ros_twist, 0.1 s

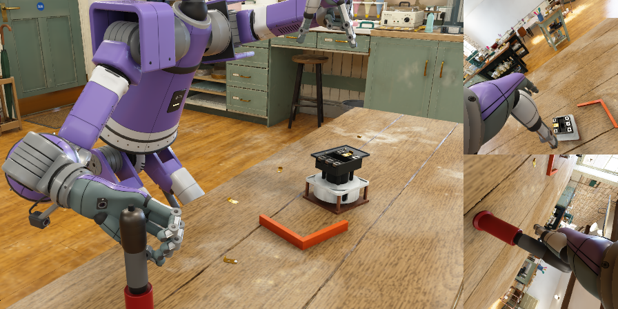R 502 -601 916, 81 -49 -31, 48 87 -12, 0, tips 64 95 80, 23 80 105, 5 84 111, -13 78 106. L 483 -25 1133, 0 0 -100, -100 0 0, 72, tips 15 12 123, 15 -105 124, 6 -44 74, -10 -40 66. Base. Camera 888 -944 1254, -54 77 -36, 82 57 0

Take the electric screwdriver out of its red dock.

right_twist: {linear: {x: -0.015, y: -0.054, z: 0.002}, angular: {x: 0.00, y: 0.00, z: 0.00}}
right_gripper: {position: 0.000}
right_thumb: {thumb_x: 0.000, thumb_y: 0.000, thumb_z: 0.000}
right_index: {index_x: 0.000, index_y: 0.000, index_z: 0.000}
right_middle: {middle_x: 0.000, middle_y: 0.000, middle_z: 0.000}
right_ring: {ring_x: 0.000, ring_y: 0.000, ring_z: 0.000}
left_twist: {linear: {x: 0.000, y: 0.000, z: 0.000}, angular: {x: 0.00, y: 0.00, z: 0.00}}
left_gripper: {position: 0.071}
left_thumb: {thumb_x: 0.000, thumb_y: 0.000, thumb_z: 0.000}
left_index: {index_x: 0.000, index_y: 0.000, index_z: 0.000}
left_middle: {middle_x: 0.000, middle_y: 0.000, middle_z: 0.000}
left_ring: {ring_x: 0.000, ring_y: 0.000, ring_z: 0.000}
cmd_vel: {linear: {x: 0.000, y: 0.000}, angular: {z: 0.00}}
